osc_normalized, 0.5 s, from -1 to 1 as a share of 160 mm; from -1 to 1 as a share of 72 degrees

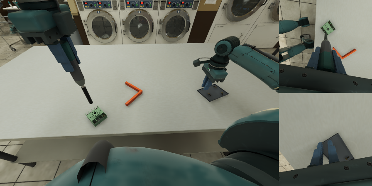R 394 -478 78, -1 -6 -100, 96 -28 1, 13. L 412 76 299, -1 -2 -100, 94 -35 0, 28. Base. Head -17 46. Camera 106 -24 452, 66 -21 -72, -30 -95 0

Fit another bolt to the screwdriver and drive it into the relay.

[-0.082, -0.281, 0.038, 0.037, -0.012, -0.457, 0.76, 0.000, 0.000, 0.000, 0.000, 0.000, 0.000, 1.00, 0.000, 0.000, 0.000, 0.000, 0.000]
